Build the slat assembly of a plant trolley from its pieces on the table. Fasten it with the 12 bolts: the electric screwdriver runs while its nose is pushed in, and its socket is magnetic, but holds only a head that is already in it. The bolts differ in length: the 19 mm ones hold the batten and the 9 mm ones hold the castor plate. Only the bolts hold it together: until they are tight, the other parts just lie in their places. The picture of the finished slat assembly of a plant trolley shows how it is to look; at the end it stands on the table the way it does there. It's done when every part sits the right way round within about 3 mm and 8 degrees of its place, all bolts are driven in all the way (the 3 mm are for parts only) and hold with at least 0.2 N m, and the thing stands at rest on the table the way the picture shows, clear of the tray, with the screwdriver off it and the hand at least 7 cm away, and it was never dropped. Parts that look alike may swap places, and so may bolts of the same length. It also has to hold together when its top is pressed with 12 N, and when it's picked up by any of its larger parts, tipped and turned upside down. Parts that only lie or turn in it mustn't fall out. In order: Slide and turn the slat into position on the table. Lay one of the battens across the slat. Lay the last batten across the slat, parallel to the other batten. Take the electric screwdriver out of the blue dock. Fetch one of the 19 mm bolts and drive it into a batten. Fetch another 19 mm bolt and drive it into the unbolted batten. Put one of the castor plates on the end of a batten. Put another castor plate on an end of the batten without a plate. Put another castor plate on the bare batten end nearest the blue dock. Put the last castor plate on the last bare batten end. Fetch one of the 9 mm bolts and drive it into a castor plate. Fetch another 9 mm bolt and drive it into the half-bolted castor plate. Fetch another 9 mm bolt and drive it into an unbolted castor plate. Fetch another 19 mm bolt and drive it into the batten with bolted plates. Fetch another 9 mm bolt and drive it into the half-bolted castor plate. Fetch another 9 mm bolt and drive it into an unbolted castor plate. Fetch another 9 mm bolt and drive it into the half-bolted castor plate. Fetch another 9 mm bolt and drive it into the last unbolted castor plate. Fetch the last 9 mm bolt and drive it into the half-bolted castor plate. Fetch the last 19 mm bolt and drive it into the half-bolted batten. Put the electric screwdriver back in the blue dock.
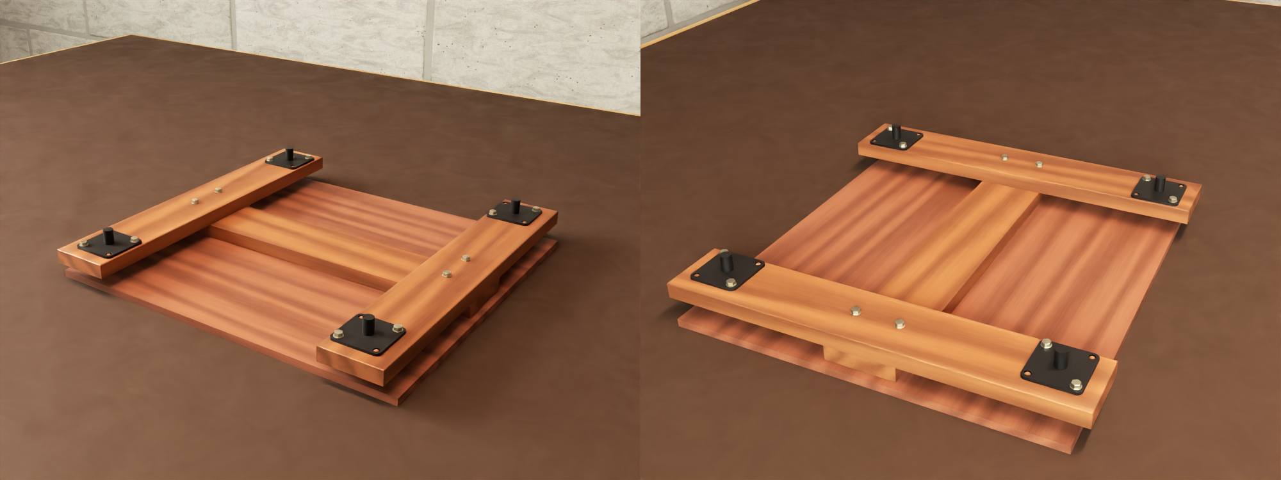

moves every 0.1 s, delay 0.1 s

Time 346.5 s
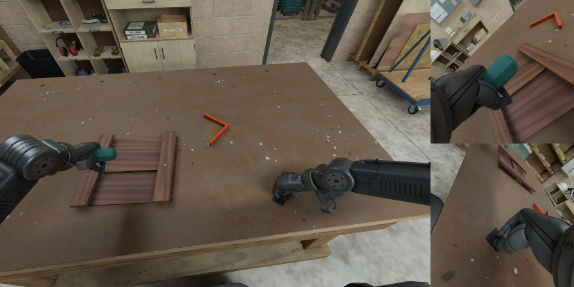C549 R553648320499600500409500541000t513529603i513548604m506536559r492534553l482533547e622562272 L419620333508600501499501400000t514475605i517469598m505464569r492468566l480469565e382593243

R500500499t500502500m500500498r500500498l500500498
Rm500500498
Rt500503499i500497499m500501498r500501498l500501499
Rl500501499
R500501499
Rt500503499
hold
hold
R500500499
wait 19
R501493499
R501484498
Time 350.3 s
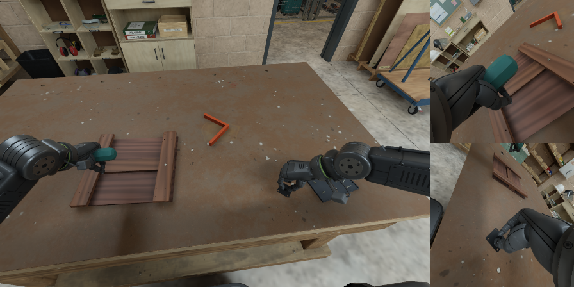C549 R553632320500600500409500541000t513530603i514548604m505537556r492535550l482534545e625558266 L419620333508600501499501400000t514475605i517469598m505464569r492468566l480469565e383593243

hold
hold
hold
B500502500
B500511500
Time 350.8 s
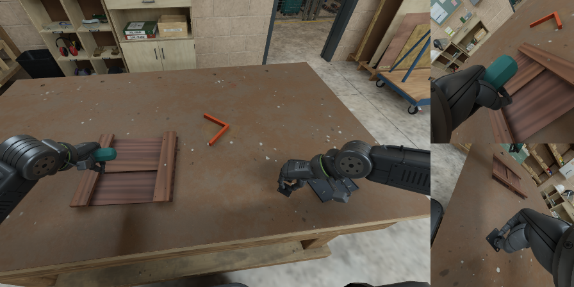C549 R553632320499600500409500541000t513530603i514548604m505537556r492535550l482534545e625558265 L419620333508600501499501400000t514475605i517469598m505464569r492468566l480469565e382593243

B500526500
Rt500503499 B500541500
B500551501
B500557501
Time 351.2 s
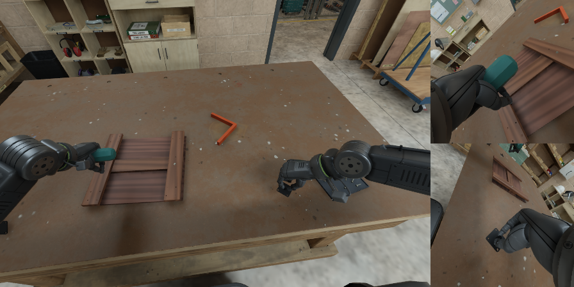C549 R552632320499600500409499541000t513530603i514548604m505537556r492535550l482534545e626558266 L418619333508600501499501400000t514475605i517469598m505464569r492468566l480469565e383593243

B500559501
B500557500
B500549500
B500538500
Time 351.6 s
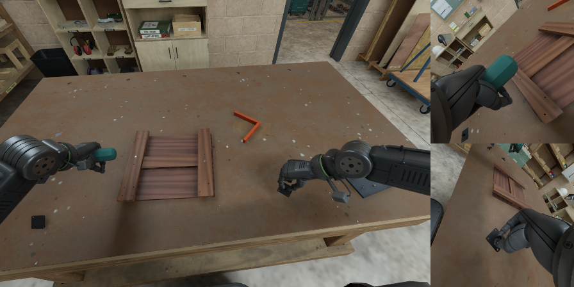C549 R554631320500600500409500541000t513530603i514548604m505537556r492535550l482534545e628558266 L419620333509600501499501400000t514475605i517469598m505464569r492468566l480469565e386593243

B500524501
hold
hold
hold
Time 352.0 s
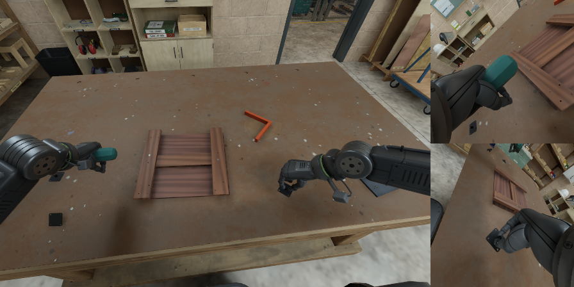C549 R554631320500600500409500541000t513530603i514548604m505537556r492535550l482534545e626558265 L420620334509600501499501400000t514475605i517469598m505464569r492468566l480469565e384593244

hold
hold
hold
hold
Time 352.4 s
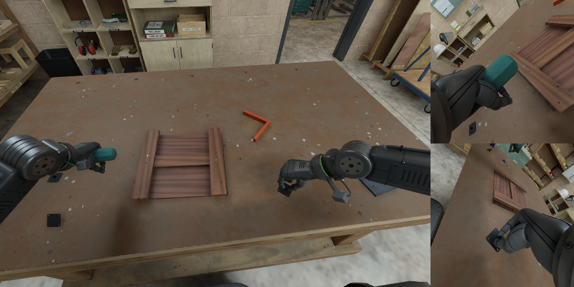C549 R553632320500600500409500541000t513530603i514548604m505537556r492535550l482534545e625558265 L419620333508600501499501400000t514475605i517469598m505464569r492468566l480469565e383593243

hold
hold
hold
hold
hold
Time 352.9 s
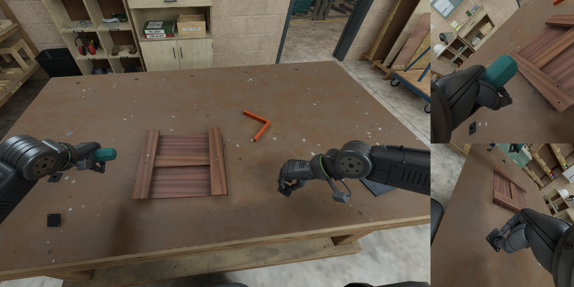C549 R553632320499600500409500541000t513530603i514548604m505537556r492535550l482534545e625558265 L419620333508600501499501400000t514475605i517469598m505464569r492468566l480469565e382593243

hold
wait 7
R498499502500501500500
R494499510500504500500
R487500522500508500500
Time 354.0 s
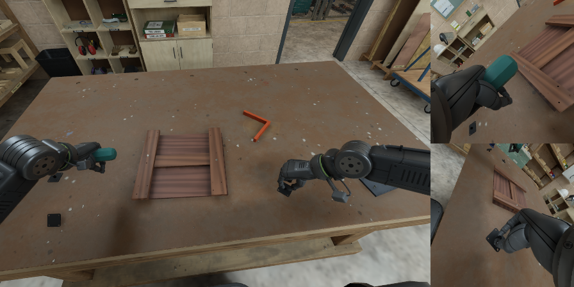C549 R553632321499600499409500541000t513530603i514548604m505537556r492535550l482534545e625558266 L419620333508600501499501400000t514475605i517469598m505464569r492468566l480469565e382593243

R479502535500512500500
R473503546501516500500
R468503553501519500500
R465502557501521500500
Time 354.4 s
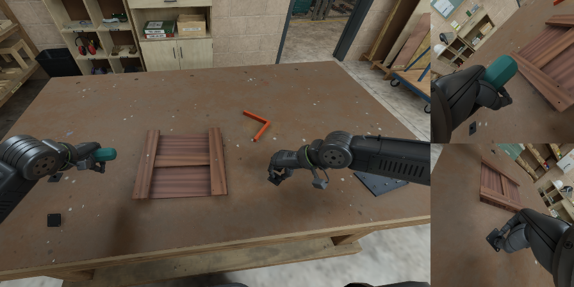C549 R547632332500600499415500553000t513530603i514548604m505537556r492535550l482534545e621559275 L419620333508600501499501400000t514475605i517469598m505464569r492468566l480469565e382593243

R463501559501522500500
R462500559501522500500e459509550
R463500560501522500500
R463500561502522500500
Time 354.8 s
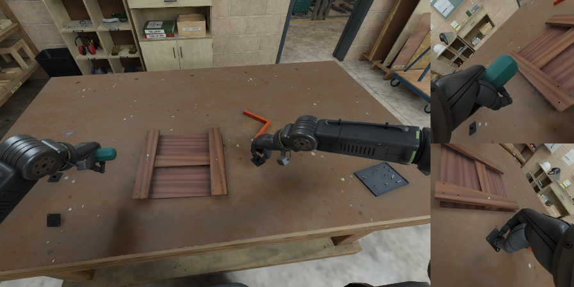C549 R536633350500600498429501570000t513530603i514548604m505537556r492535550l482534545e611562290 L419619333508600501499501400000t514475605i517469598m505464569r492468566l480469565e382593243

R464501561502522500500
R464502560502522500500
R465502559502522500500e440510534
R465501557501521500500
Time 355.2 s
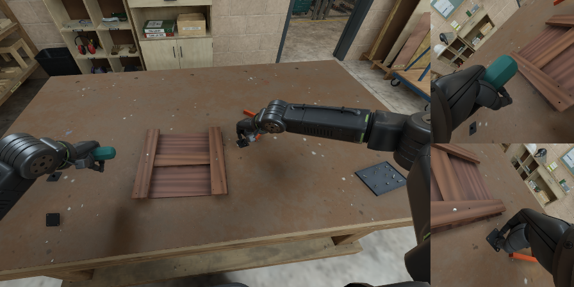C549 R525633370500600499447501585000t513530603i514548604m505537556r492535550l482534545e596565304 L419618333508600501499501400000t514475605i517469598m505464569r492468566l480469565e382593243

R467500554501520500500
R471501547501518500500
R478500536502514500500
R486499524502510499500
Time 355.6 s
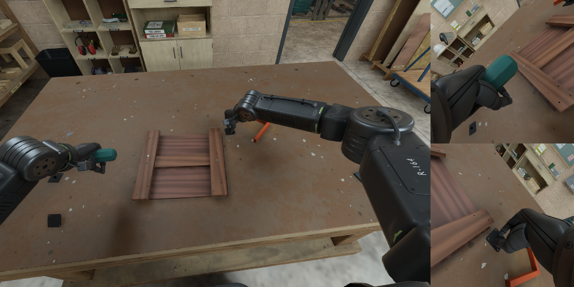C549 R515635387499600498466501594000t513530603i514548604m505537556r492535550l482534545e577569313 L419620333508600501499501400000t514475605i517469598m505464569r492468566l480469565e383593242

R493499513
hold
R500499501501501500500
hold
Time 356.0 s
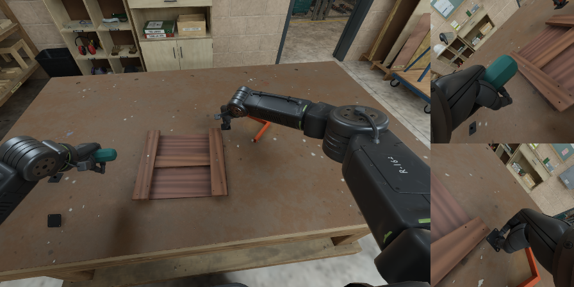C549 R512635392500600500472500596000t513530603i514548604m505537556r492535550l482534545e568570315 L419620333508600501499501400000t514475605i517469598m505464569r492468566l480469565e383593242

hold
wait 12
R496500497
R488502495
R478503492
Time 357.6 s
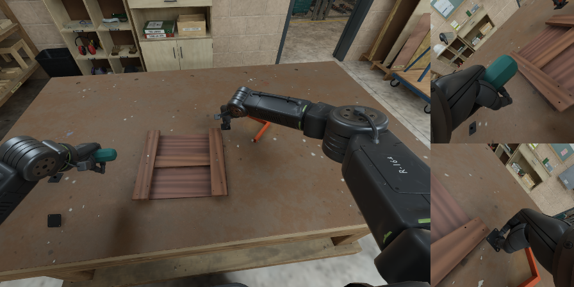C549 R512635392500600500472500596000t513530603i514548604m505537556r492535550l482534545e568570315 L419620333508600501499501400000t514475605i517469598m505464569r492468566l480469565e383593242

R470504490
R471504490500499501500
R477506492e483503502
R487507494
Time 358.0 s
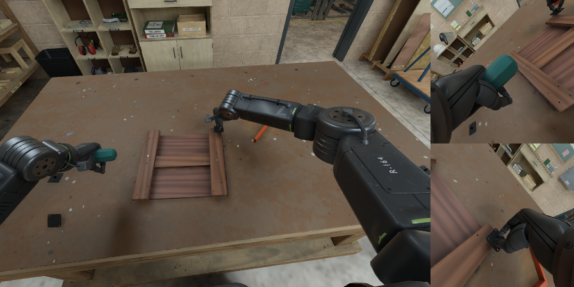C549 R504637390500600500472500596000t513530603i514548604m505537556r492535550l482534545e563572315 L419620333508600501499501400000t514475605i517469598m505464569r492468566l480469565e383593242

R495508497
R499506498
hold
hold
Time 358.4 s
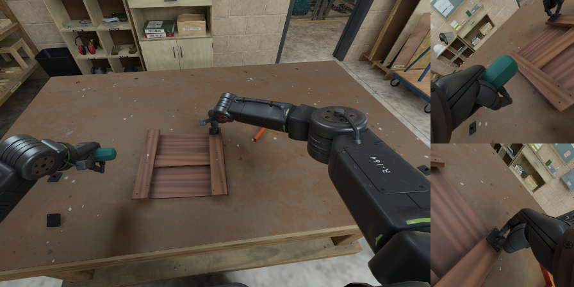C549 R500638389499600500471500596000t513530603i514548604m505537556r492535550l482534545e560572316 L419619333508600501499501400000t514475605i517469598m505464569r492468566l480469565e383593243

R501500499
hold
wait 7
R502498498
R502497497
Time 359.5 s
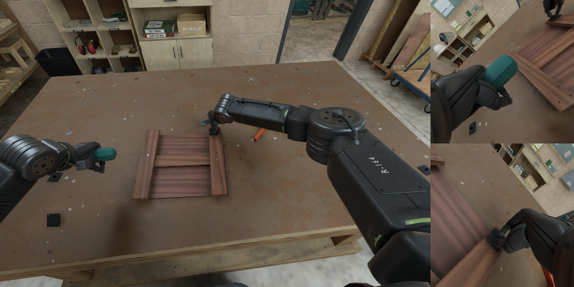C549 R500639389499600500471500596000t513530603i514548604m505537556r492535550l482534545e560572316 L419619333508600501499501400000t514475605i517469598m505464569r492468566l480469565e383593243

hold
hold
R501499499
R501500499t500502500
